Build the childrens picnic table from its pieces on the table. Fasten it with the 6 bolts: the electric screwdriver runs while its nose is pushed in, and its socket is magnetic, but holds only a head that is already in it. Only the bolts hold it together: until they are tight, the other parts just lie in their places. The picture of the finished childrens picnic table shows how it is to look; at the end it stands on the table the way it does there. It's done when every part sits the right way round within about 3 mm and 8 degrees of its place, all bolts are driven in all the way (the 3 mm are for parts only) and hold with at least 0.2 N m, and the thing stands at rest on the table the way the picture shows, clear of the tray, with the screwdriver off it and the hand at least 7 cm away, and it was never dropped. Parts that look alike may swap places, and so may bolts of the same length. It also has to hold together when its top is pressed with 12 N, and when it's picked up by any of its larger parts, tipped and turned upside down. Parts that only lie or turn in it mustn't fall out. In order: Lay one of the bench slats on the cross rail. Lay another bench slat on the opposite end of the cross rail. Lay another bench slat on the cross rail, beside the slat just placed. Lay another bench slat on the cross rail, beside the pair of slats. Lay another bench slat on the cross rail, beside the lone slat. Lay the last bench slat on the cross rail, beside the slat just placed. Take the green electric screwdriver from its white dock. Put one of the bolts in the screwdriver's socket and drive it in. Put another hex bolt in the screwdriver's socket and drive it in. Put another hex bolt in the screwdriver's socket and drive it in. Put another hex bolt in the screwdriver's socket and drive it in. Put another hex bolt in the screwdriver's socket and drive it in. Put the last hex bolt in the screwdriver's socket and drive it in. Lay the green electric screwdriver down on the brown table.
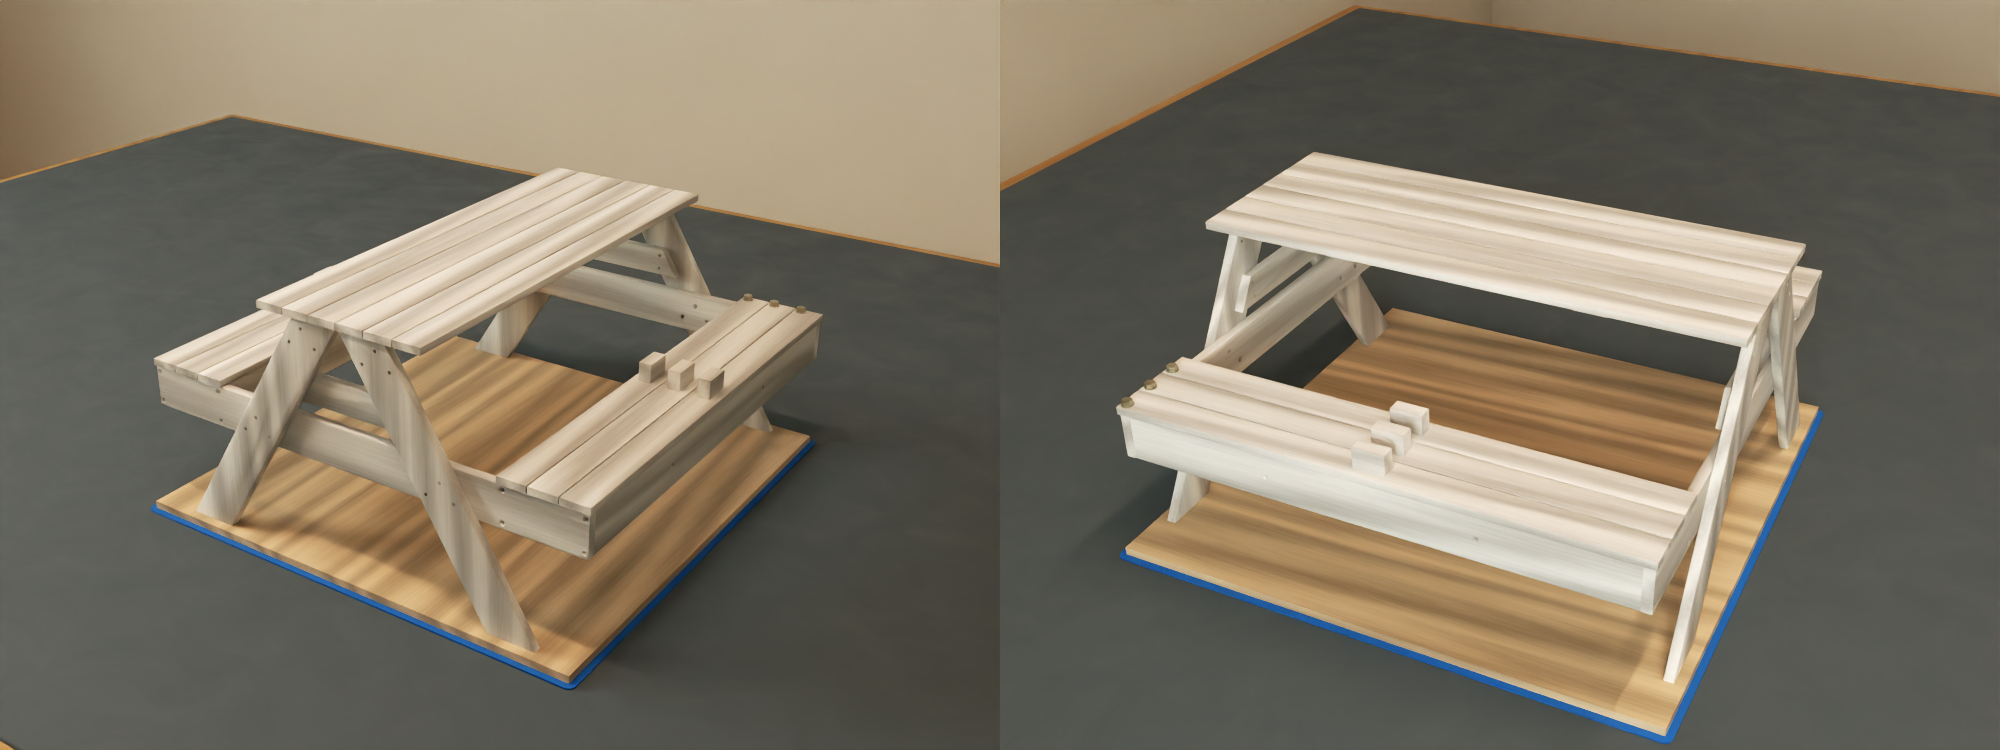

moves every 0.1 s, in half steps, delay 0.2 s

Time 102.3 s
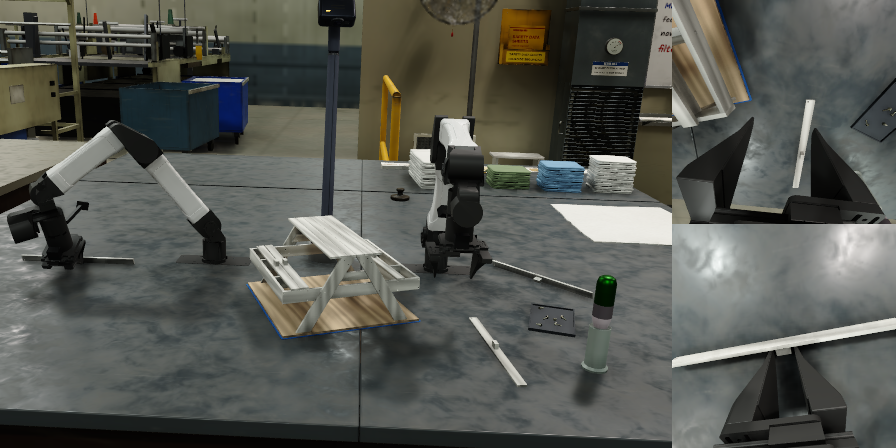C516 R335647662504591541600497496023 L568624587499600501600501497075

hold
R499510506502500500497
hold
R501510506502500498497
hold
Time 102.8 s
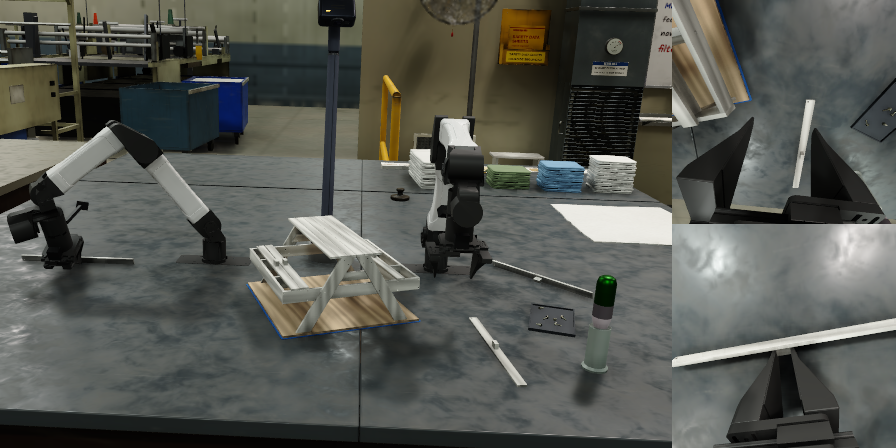C516 R335647662504591541600497496017 L568624587499600501600501497075

R501510506502500498497
R501510506502500500497
hold
hold
R501510506502500498497
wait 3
R501508504496500499500
R500502502484500501500
R500498500470500502500
R498492498462500502500
R498488498458500503500
R497486496458500505500
R497482496458500505500
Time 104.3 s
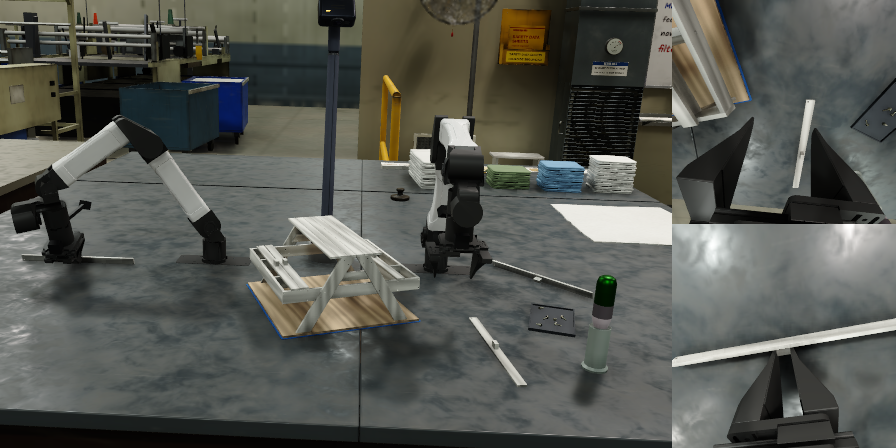C516 R335646662503597524600498496017 L568624587499600501600501497075

R497480495456498507500
R495482495456498507500
R497484496458498506500
R496486499460498504500
R498488500460500504500
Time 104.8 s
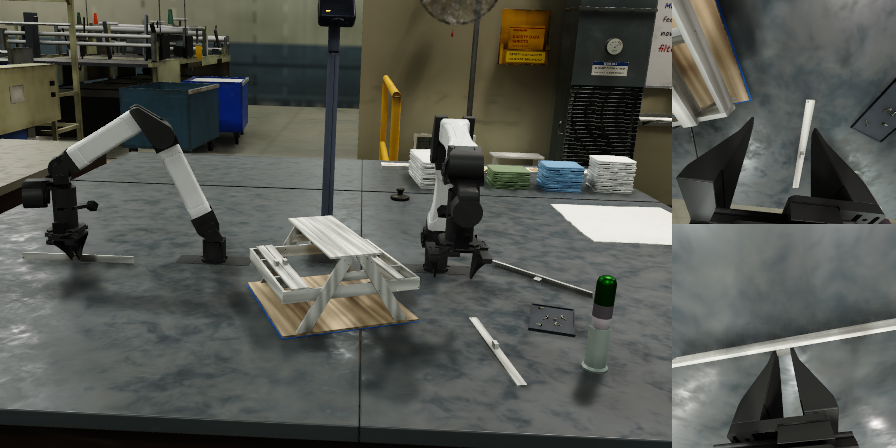C516 R334644661500599486600500497017 L568624587499600501600501497075

R498488498460500506500
R498488500460500506500
R496492501460498504500
R498500500460498502500
R504506499461500500500
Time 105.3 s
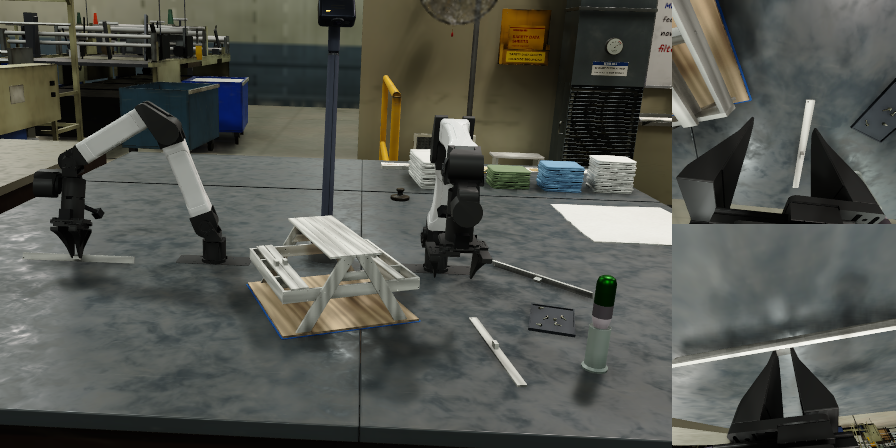C516 R334643661499591459600500496017 L568624587499600501600501497075

R510512500462500494500
R512514500464500493500
R509512502468500494500
R504506501477500499500
hold
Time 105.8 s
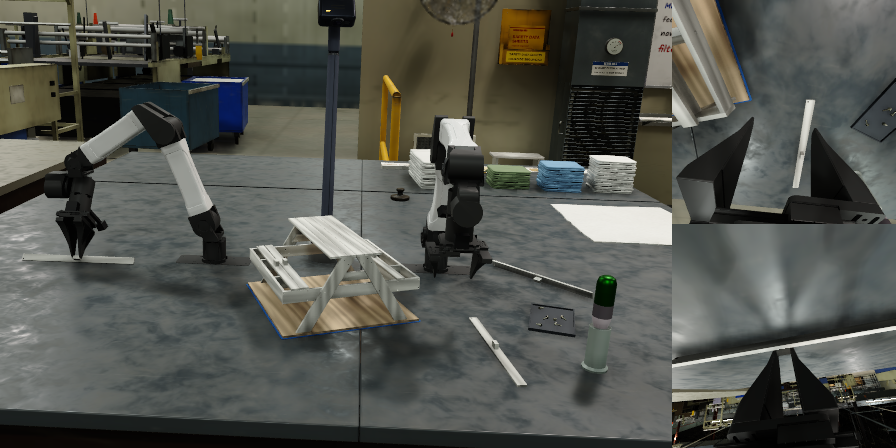C516 R334643661498575433600499496017 L568624587499600501600501497075

R504508499495500497507
hold
hold
hold
R506508499497500496506
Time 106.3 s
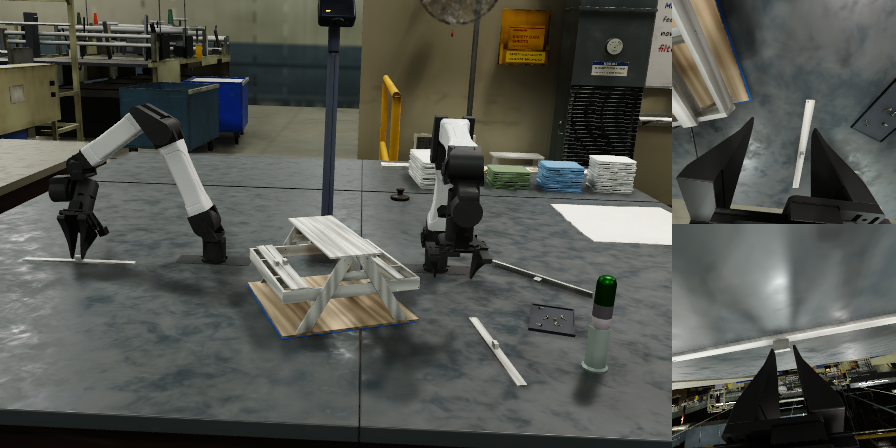C516 R334642662497570429600500496024 L568624587499600501600501497075

hold
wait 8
R504502499501498496500
R500484500507498496500
R494470501520500498500
R488466500535498501500
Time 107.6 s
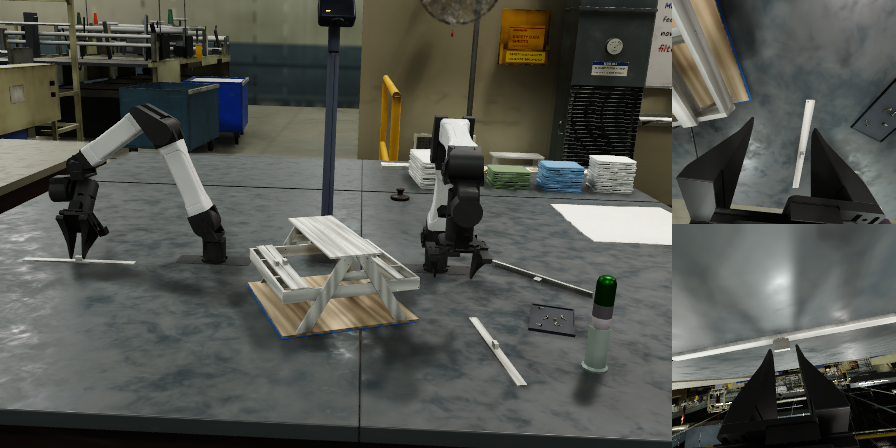C516 R335642661499571430600498496030 L568624587499600501600501497075

R490468500548498504500
R490474502557500507500
R497484505560502506500
R501496506557500500500
R501500506549500498500
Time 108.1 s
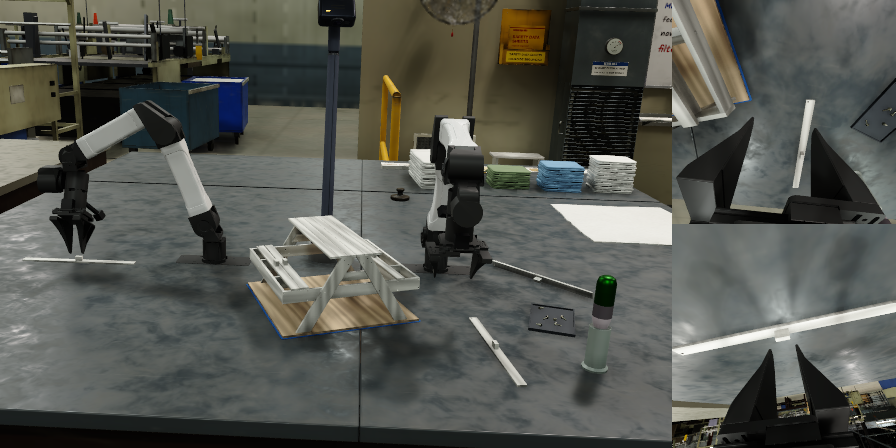C516 R335639662502591458600497497030 L568624587499600501600501497075

R496496503541500500500
R495502503535500501500
R494510501527500503500
R494512501519502502500
hold
